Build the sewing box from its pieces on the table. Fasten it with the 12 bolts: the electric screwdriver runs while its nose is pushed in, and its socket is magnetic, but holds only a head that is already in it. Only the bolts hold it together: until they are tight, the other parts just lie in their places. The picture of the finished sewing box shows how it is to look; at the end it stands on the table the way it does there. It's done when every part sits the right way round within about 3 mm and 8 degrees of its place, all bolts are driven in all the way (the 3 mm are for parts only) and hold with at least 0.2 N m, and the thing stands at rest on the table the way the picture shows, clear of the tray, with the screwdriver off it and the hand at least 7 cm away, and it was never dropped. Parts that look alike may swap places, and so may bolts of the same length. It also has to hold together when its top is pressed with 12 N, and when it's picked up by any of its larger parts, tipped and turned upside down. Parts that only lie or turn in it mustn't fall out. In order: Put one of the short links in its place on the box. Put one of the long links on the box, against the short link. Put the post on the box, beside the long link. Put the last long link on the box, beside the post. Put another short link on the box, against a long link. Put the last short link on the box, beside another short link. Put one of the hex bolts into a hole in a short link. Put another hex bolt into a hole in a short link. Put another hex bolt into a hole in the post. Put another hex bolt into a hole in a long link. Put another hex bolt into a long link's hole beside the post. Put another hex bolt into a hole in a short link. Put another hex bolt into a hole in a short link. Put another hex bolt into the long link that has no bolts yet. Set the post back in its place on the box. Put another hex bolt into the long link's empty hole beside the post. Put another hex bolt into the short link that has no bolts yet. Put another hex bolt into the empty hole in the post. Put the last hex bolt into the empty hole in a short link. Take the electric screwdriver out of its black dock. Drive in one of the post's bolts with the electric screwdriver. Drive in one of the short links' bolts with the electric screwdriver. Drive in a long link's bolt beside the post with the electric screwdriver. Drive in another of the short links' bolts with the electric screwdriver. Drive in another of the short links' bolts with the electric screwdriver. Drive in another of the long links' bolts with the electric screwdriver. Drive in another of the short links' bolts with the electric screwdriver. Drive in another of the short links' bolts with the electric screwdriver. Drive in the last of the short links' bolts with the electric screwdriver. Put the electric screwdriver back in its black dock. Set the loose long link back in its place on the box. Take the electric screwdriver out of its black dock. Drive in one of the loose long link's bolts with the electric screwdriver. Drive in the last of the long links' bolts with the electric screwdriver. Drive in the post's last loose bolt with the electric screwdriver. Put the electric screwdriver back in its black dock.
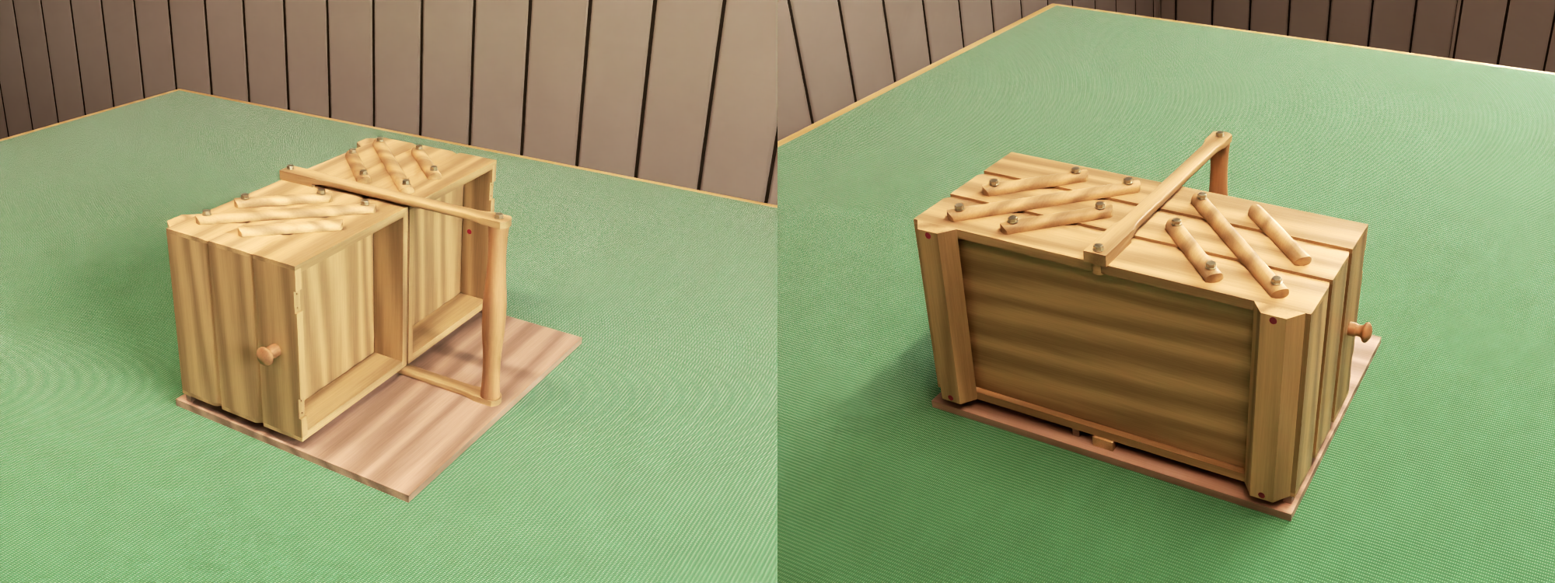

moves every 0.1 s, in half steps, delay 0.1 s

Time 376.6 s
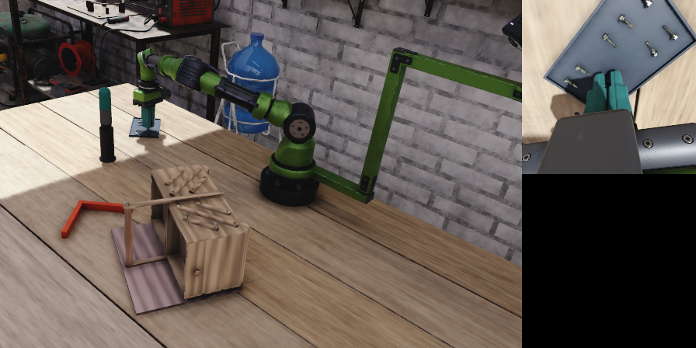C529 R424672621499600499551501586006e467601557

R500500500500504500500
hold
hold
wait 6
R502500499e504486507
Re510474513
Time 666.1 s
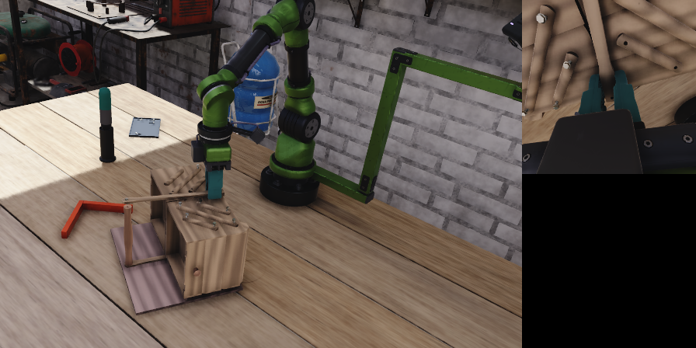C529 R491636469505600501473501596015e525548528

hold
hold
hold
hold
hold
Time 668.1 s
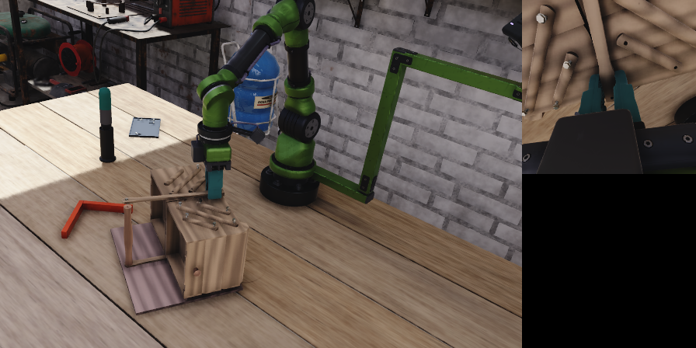C529 R491636469505600501473501596015e525548528

hold
hold
hold
hold
hold
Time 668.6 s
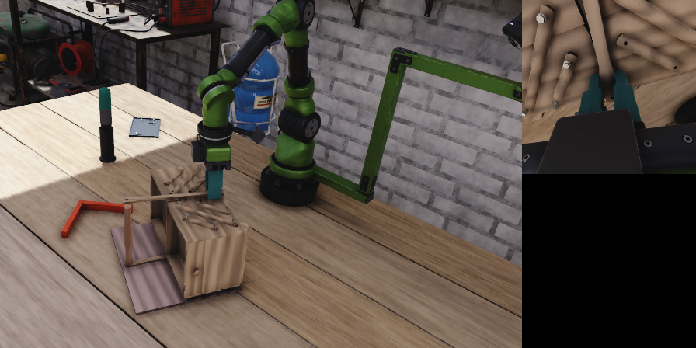C529 R491636469505600501473501596015e525548528

hold
hold
hold
hold
hold
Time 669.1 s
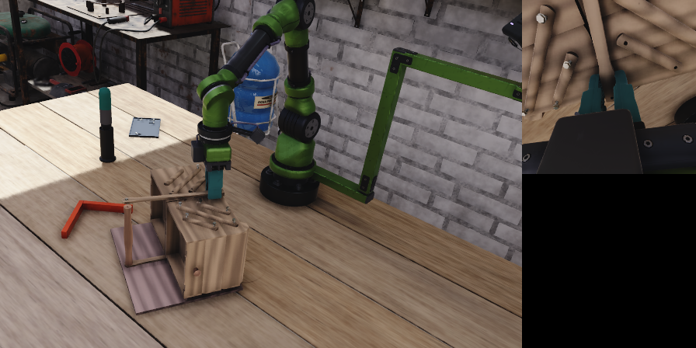C529 R491636469505600501473501596015e525548528

hold
hold
hold
hold
hold
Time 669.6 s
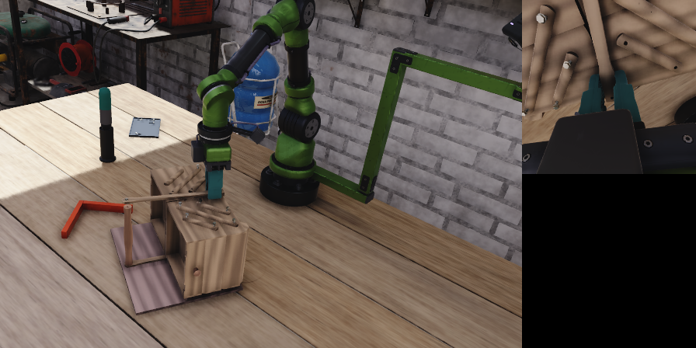C529 R491636469505600501473501596015e525548528

hold
hold
hold
hold
hold
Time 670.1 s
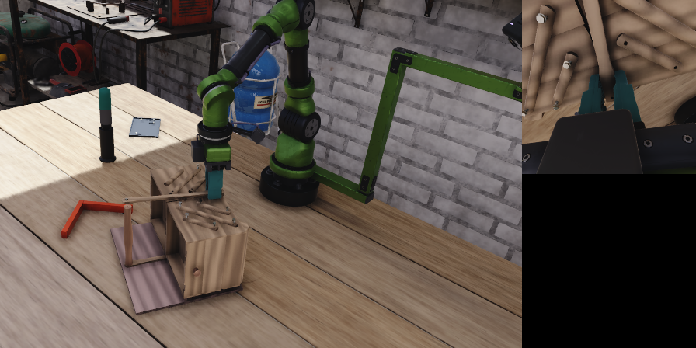C529 R491636469505600501473501596015e525548528

hold
hold
hold
hold
hold
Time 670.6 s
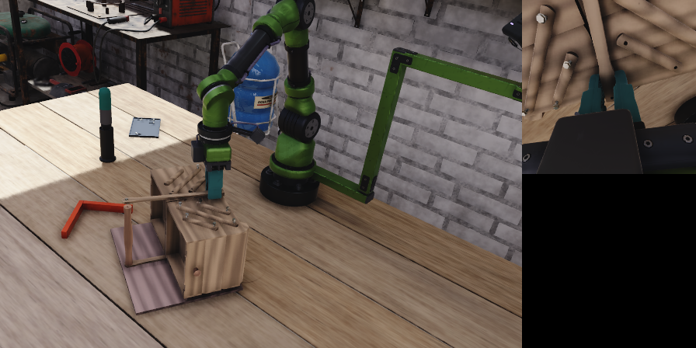C529 R491636469505600501473501596015e525548528

hold
hold
hold
hold
hold
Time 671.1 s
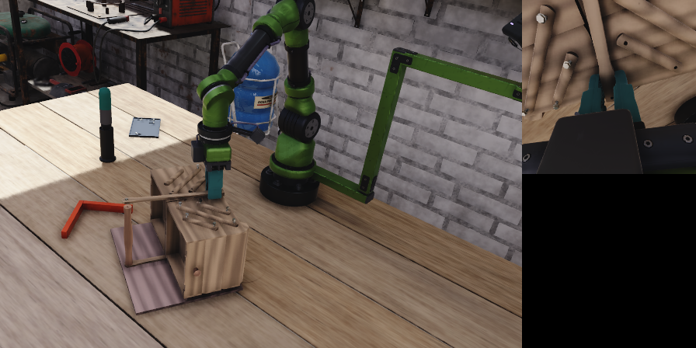C529 R491636469505600501473501596015e525548528

hold
hold
hold
R500498500500500500494
R499496498501500502500
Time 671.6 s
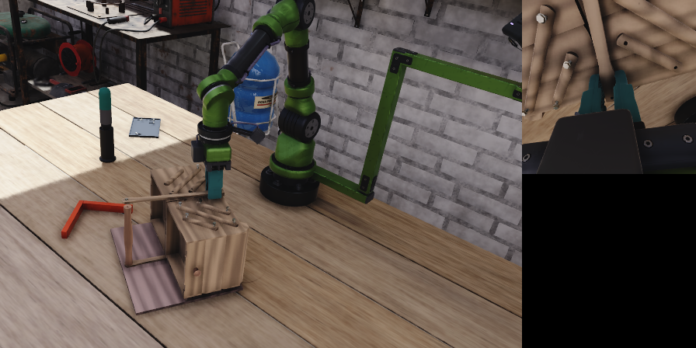C529 R491636469505600501473501596015e525548528

R499492498499500504494
R500488500497500505500
R498488501497498505500
R498492501499496504500
R498494501501492502500
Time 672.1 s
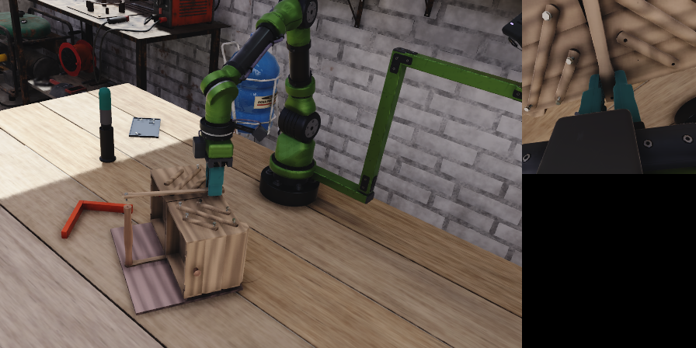C529 R490634468502600499472501596015e527547530

R500496500500492500500
R500498500500492500500
R500498500500492500500
R498498501500490500500
R498500501500492500500
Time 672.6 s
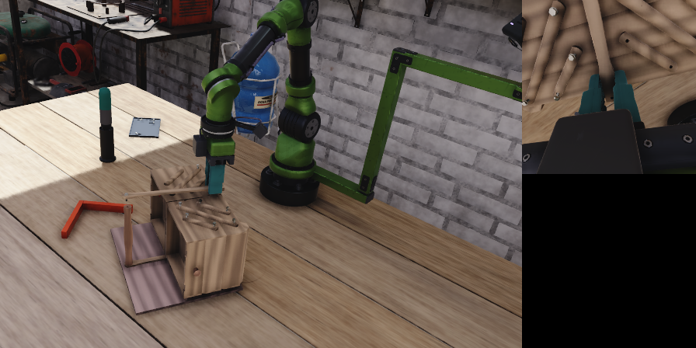C529 R490633469501600500465501594015e527547530

R500500500500492500500
hold
R502500499500496500500
R500500500500496500500
hold
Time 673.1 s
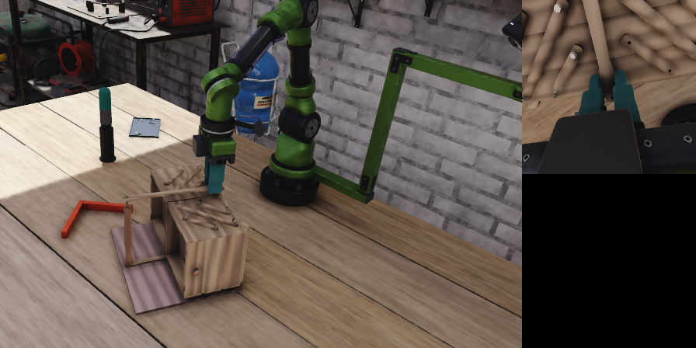C529 R490633469501600500460501591015e527547530

R500500500500498500500
hold
hold
hold
hold
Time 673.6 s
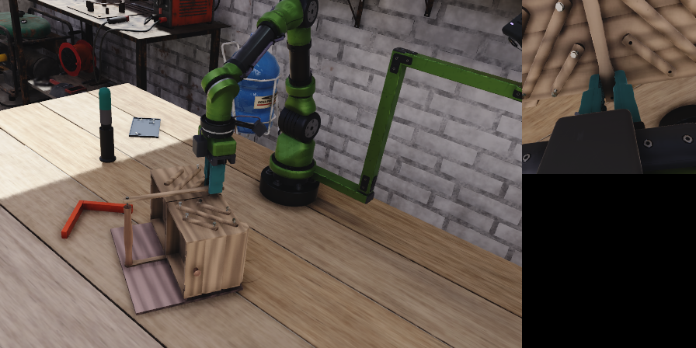C529 R490633469501600500458501591015e527547530

hold
hold
hold
hold
hold
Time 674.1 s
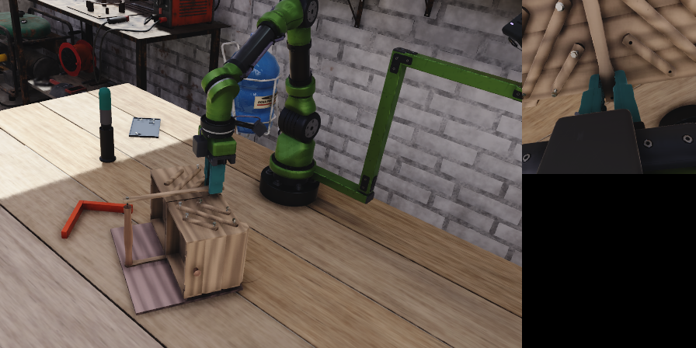C529 R490633469501600500458501591015e527547530

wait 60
R500502500
hold
R500504500
hold
R500502500
R500502500
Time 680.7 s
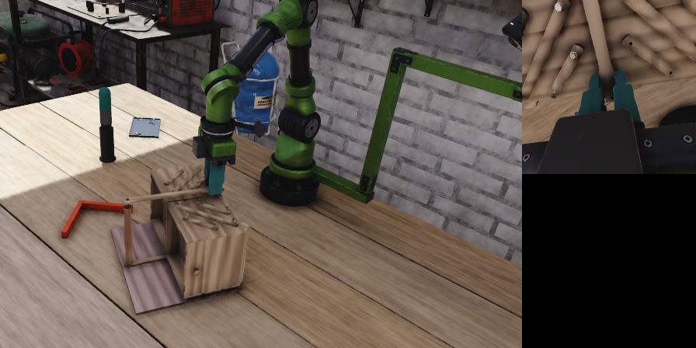C529 R490634469501600500458501591015e527547530

hold
R500502500
R500502500
R500504500
hold
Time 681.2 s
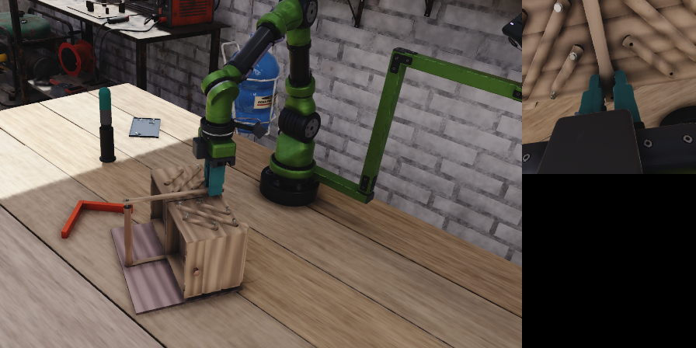C529 R490634469501600500458501591015e527547530

hold
R500502500
R499502498
R499502498
R500502500
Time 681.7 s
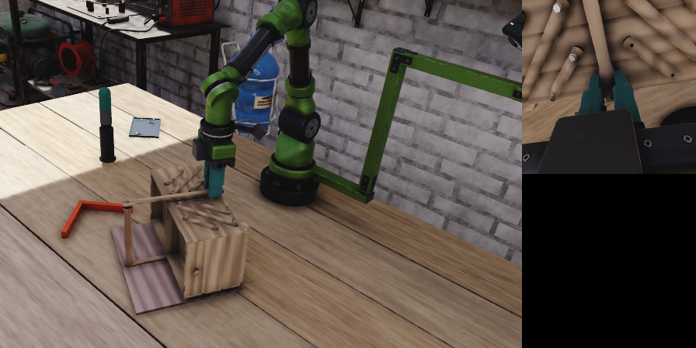C529 R490635468501600500458501591015e527547530

hold
hold
hold
hold
hold
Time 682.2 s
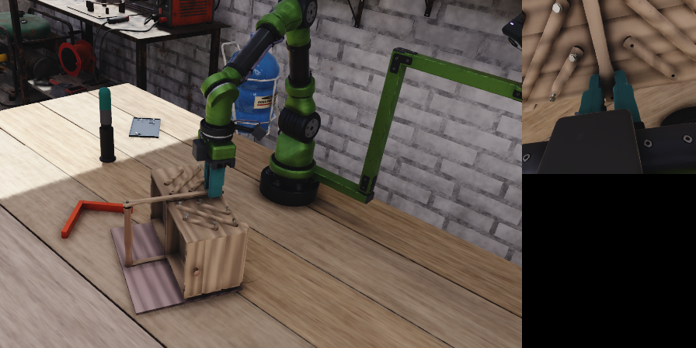C529 R490635468501600500458501591015e526547530

hold
hold
hold
hold
hold
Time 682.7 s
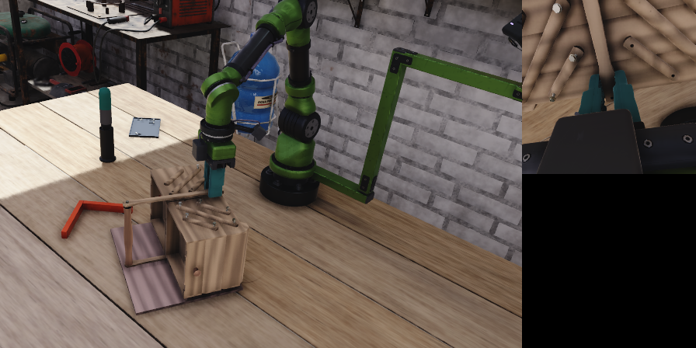C529 R490635468501600500458501591015e526547530

hold
hold
hold
hold
hold
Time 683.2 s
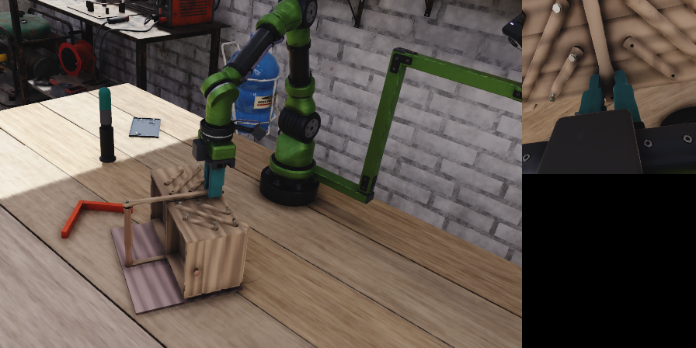C529 R490635468501600500458501591015e526547530

hold
hold
hold
hold
hold
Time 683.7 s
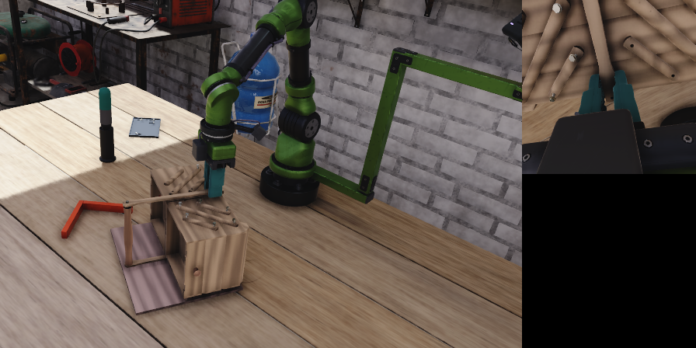C529 R490635468501600500458501591015e526547530

hold
hold
hold
hold
hold
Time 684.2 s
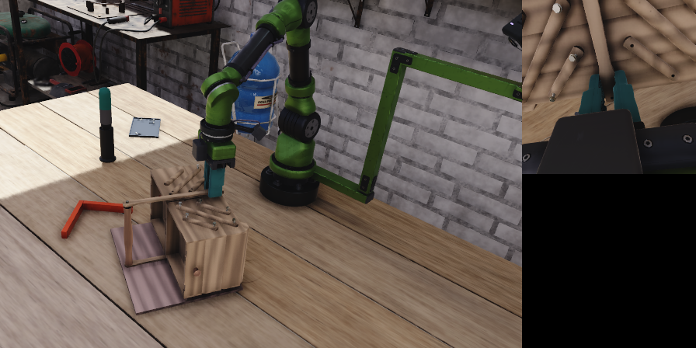C529 R490635468501600500458501591015e526547530

hold
hold
hold
hold
hold
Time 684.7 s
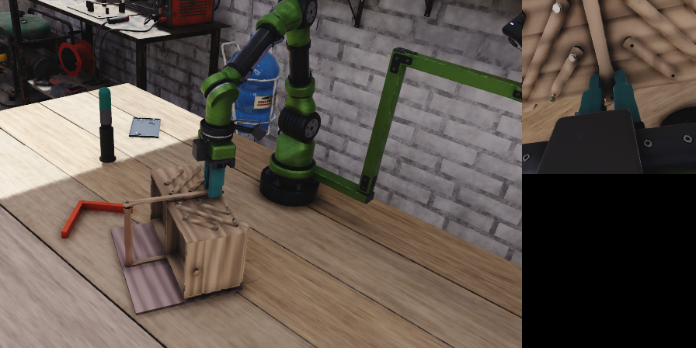C529 R490635468501600500458501591015e526547530

hold
hold
hold
hold
hold
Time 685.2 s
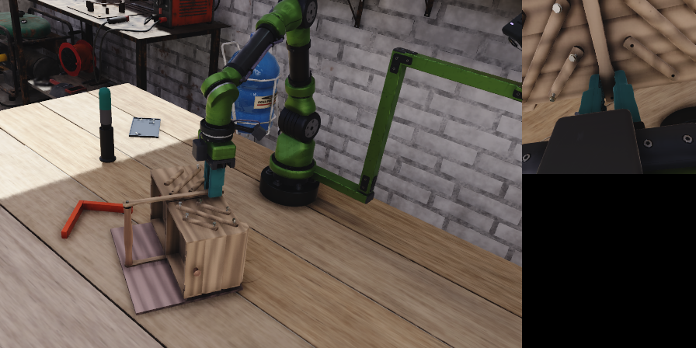C529 R490635468501600500458501591015e526547530

hold
hold
hold
hold
hold
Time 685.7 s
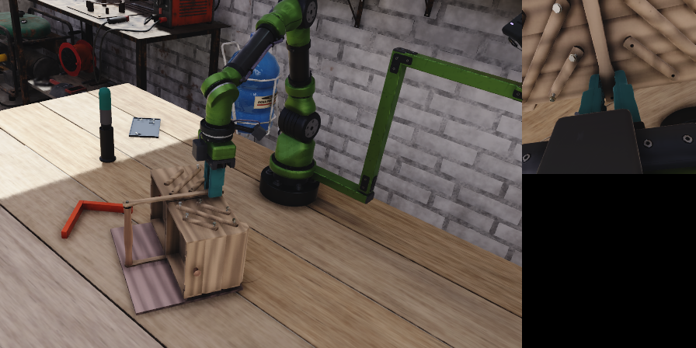C529 R490635468501600500458501591015e526547530

hold
hold
hold
hold
hold
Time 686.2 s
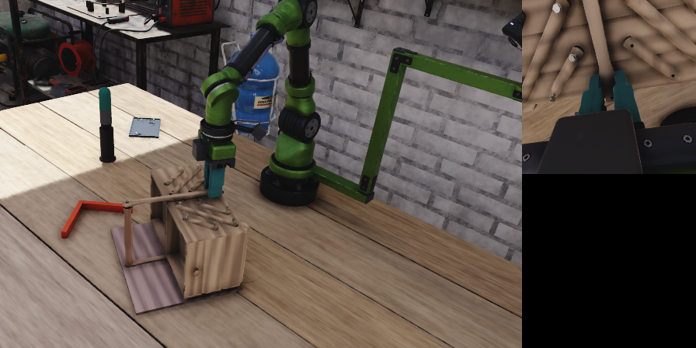C529 R490635468501600500458501591015e526547530

hold
hold
hold
hold
hold
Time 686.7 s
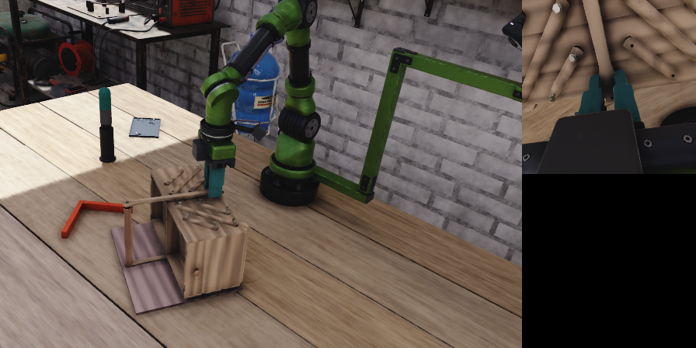C529 R490635468501600500458501591015e526547530

hold
hold
hold
hold
hold
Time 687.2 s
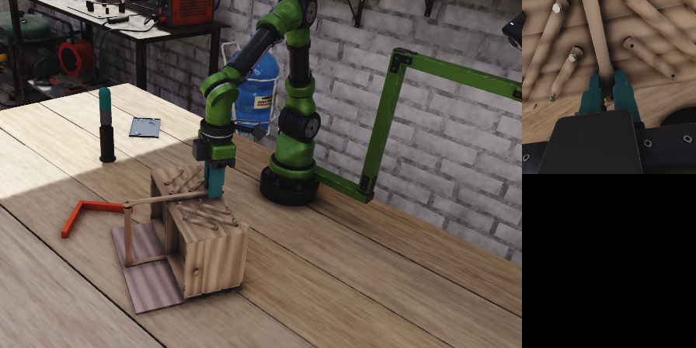C529 R490635468501600500458501591015e526547530

hold
R500500500500502500500
hold
R500502500
hold
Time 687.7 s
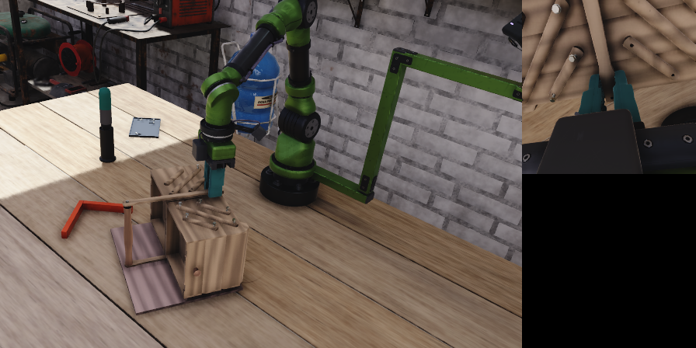C529 R490635468501600500459501591015e526547530

R498504501
hold
R501502502
R501502502
hold
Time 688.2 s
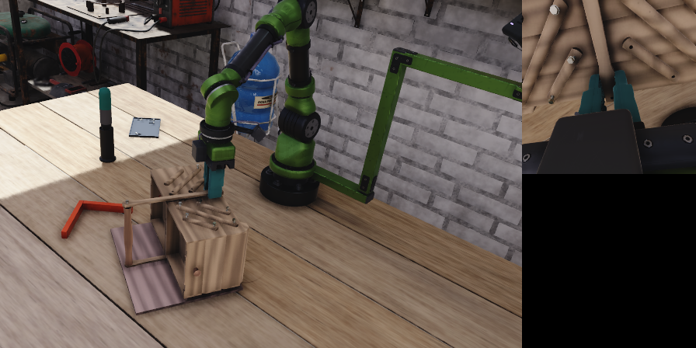C529 R490636469501600500459501591015e526547529

R500502500
hold
R500502500
R500504500
hold
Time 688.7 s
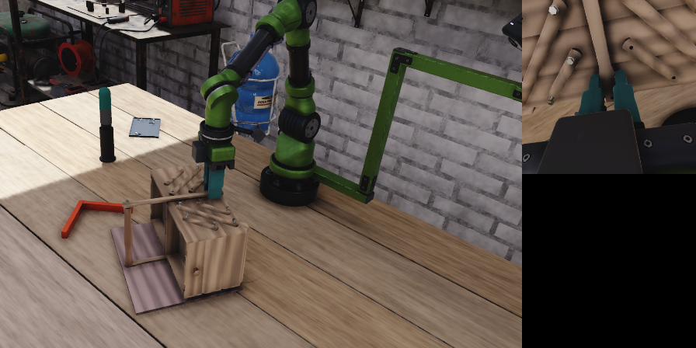C529 R490637469501600500459501591015e526547529

hold
hold
hold
hold
hold
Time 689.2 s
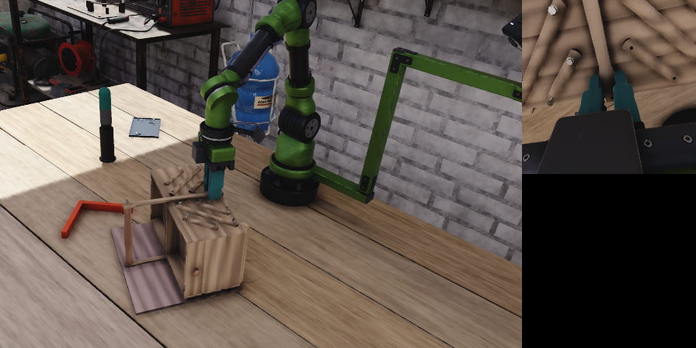C529 R490637469501600500459501591015e526547529

hold
hold
hold
hold
hold
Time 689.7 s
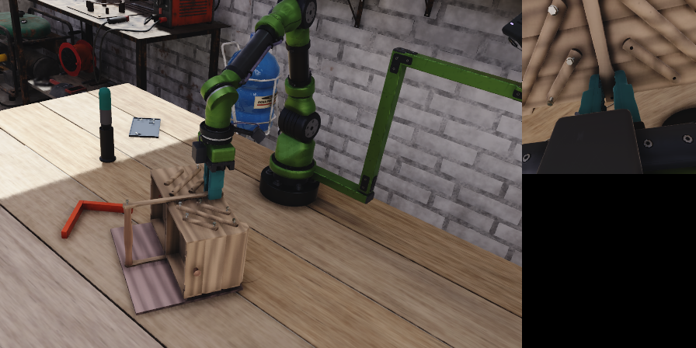C529 R490637469501600500459501591015e526547529

hold
hold
hold
hold
hold
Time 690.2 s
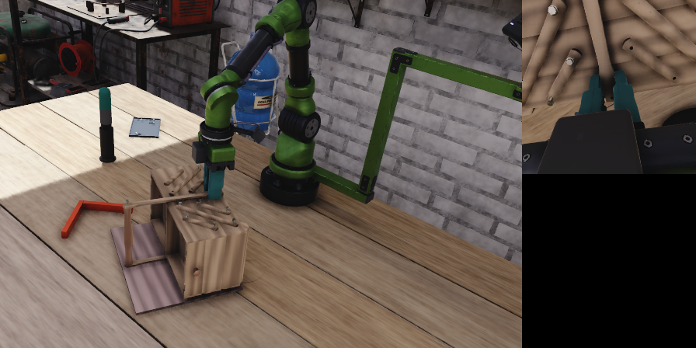C529 R490637469501600500459501591015e526547529

hold
hold
hold
hold
hold
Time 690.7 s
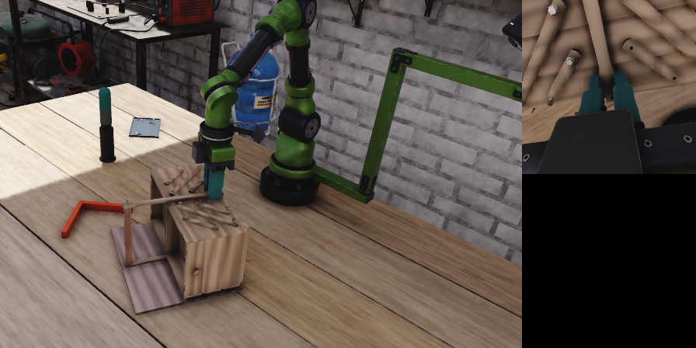C529 R490637469501600500459501591015e526547529

hold
hold
hold
hold
hold
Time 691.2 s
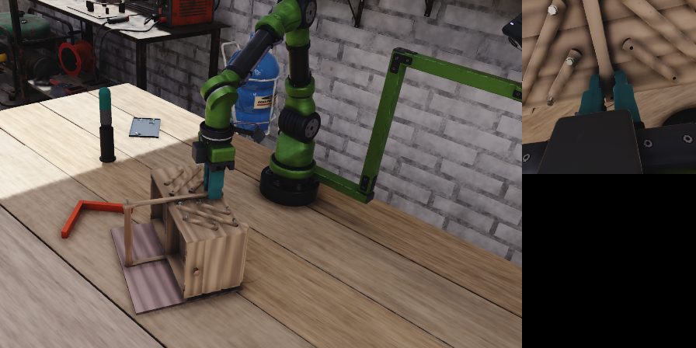C529 R490637469501600500459501591015e526547529

hold
hold
hold
hold
hold
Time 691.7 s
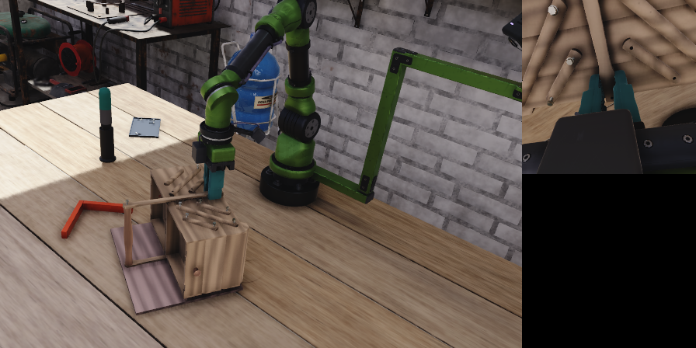C529 R490637469501600500459501591015e526547529

hold
hold
hold
hold
hold
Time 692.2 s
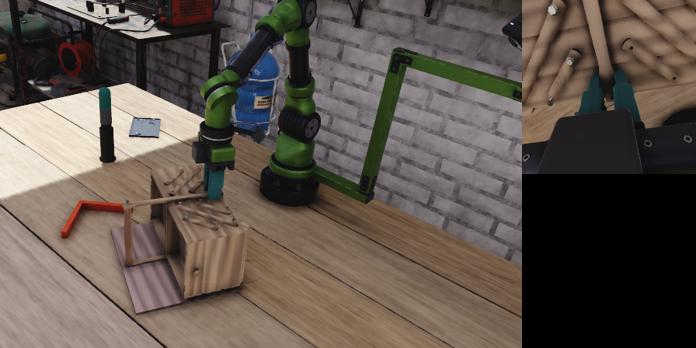C529 R490637469501600500459501591015e526547529

hold
hold
hold
hold
hold
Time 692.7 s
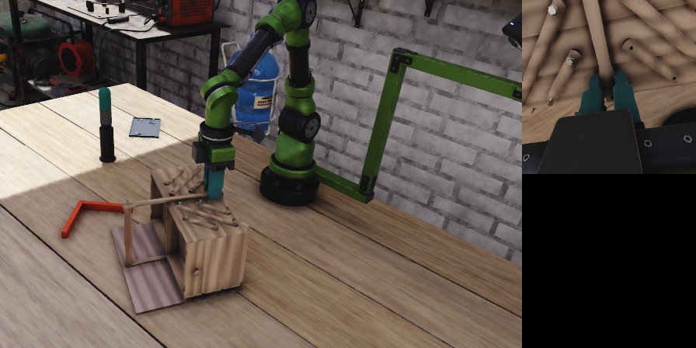C529 R490637469501600500459501591015e526547529

hold
hold
hold
hold
hold
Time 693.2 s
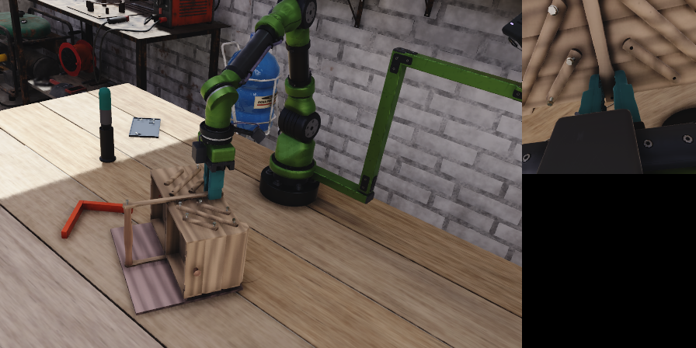C529 R490637469501600500459501591015e526547529

hold
hold
hold
hold
hold
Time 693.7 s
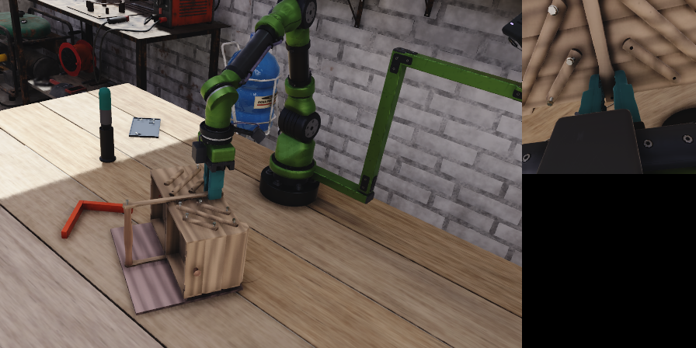C529 R490637469501600500459501591015e526547529

hold
hold
hold
hold
hold
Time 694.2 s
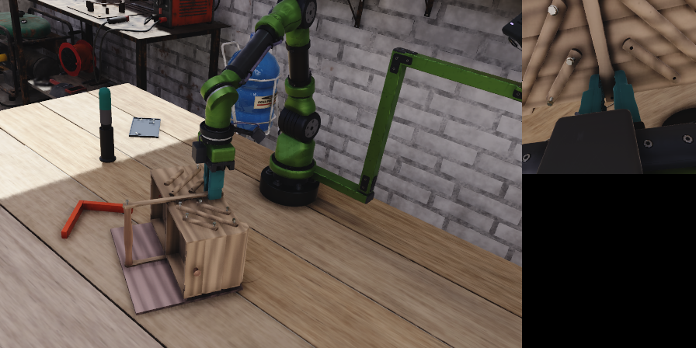C529 R490637469501600500459501591015e526547529

hold
hold
hold
hold
hold
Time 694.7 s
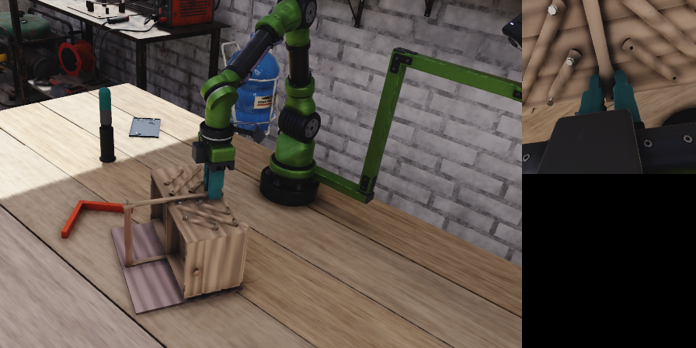C529 R490637469501600500459501591015e526547529

hold
hold
hold
hold
hold
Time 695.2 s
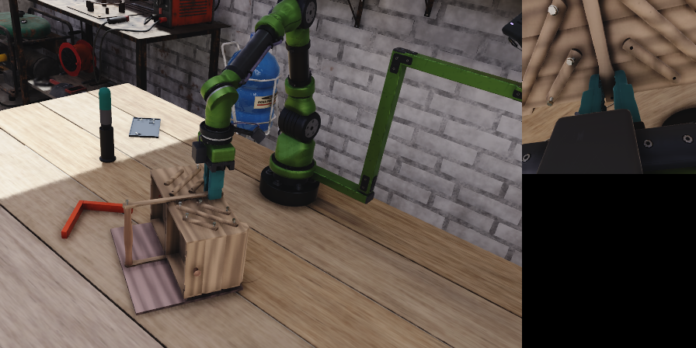C529 R490637469501600500459501591015e526547529

hold
hold
hold
hold
hold
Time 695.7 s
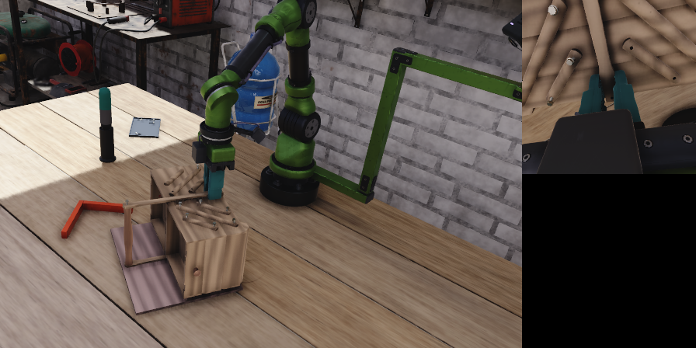C529 R490637469501600500459501591015e526547529

hold
hold
hold
hold
R500502500
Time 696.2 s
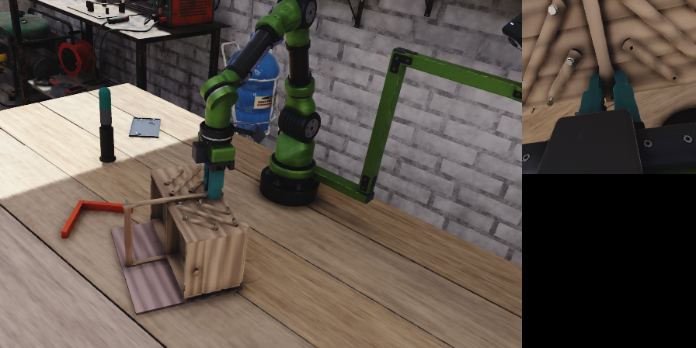C529 R490637469501600500459501591015e526547529

hold
hold
hold
hold
hold
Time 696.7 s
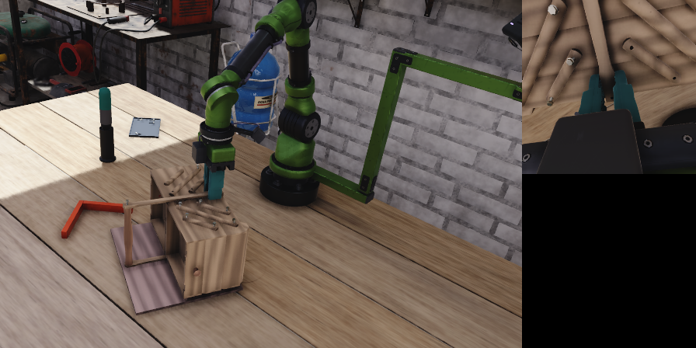C529 R490637469501600500459501591015e526547529

hold
hold
hold
hold
hold
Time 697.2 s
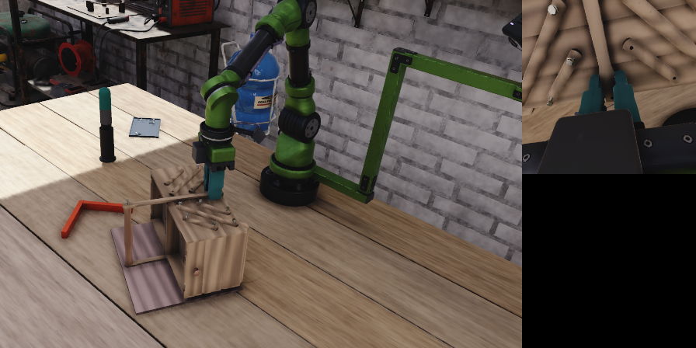C529 R490637469501600500459501591015e526547529

hold
hold
hold
hold
hold
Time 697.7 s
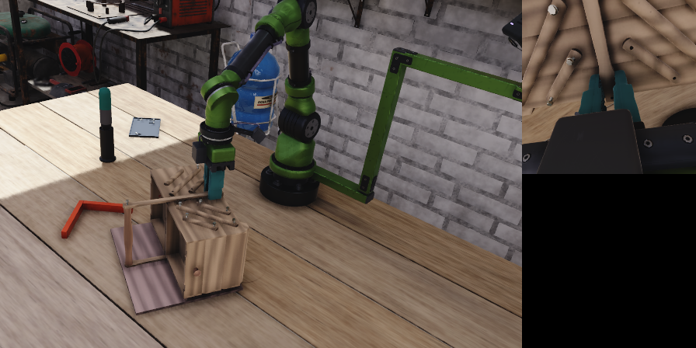C529 R490637469501600500459501591015e526547529

hold
hold
hold
hold
hold
